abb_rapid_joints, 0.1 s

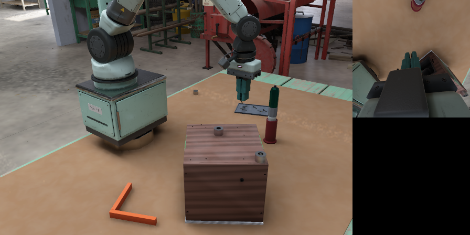R joints -5 34 29 113 -23 38 -41, 391 176 212, 0 2 -100, 100 -2 0, 6. Camera 890 -694 634, -61 66 -45, 75 66 -4
MoveAbsJ [-4.7,33.7,28.7,113.3,-23.4,37.9,-41.1], vmax, fine, tool0;
g_MoveTo 6.2;

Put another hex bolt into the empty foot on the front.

MoveAbsJ [-3.8,31.8,25.8,112.3,-28.3,45.2,-45.6], vmax, fine, tool0;
g_MoveTo 0.0;
